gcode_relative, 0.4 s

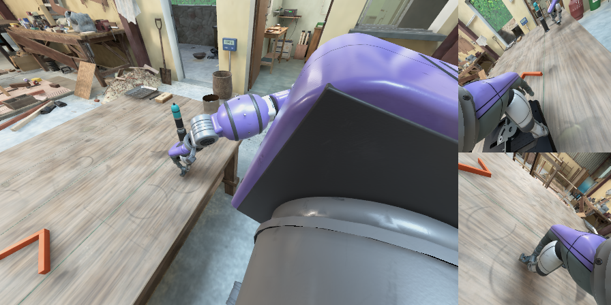R 449 -325 54, 0 -1 -100, 100 9 0, 1, tips 15 34 124, 16 56 125, 7 45 63, -10 43 56. L 550 275 91, 3 -2 -100, -42 91 -3, 51, tips 15 -2 125, 15 -91 125, 7 -44 75, -10 -40 66. Base. Head -64 46. Camera 135 -73 508, 31 -63 -71, -90 -44 0

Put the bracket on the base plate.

T1 G91 G1 X0.0 Y0.0 Z0.0 A0.0 B0.0 C0.0 S0.0
T2 G91 G1 X0.0 Y0.0 Z0.0 A0.0 B0.0 C0.0 S50.6
M100 (base) 17.6 64.6 0.0
